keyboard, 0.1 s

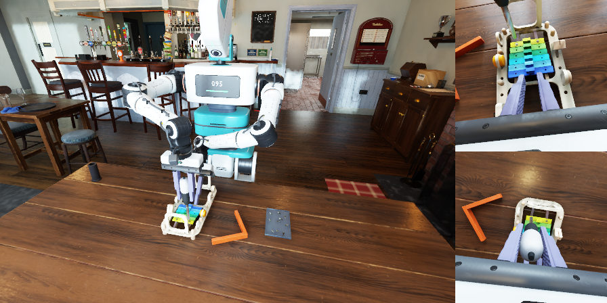R -143 485 616, 0 100 1, -98 0 21, 34. L -146 600 727, -13 77 -63, -98 0 20, 25. Base. Camera 644, 0 45 89, 100 -1 0

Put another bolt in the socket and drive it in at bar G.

R> r8 x10 L> r4 w1
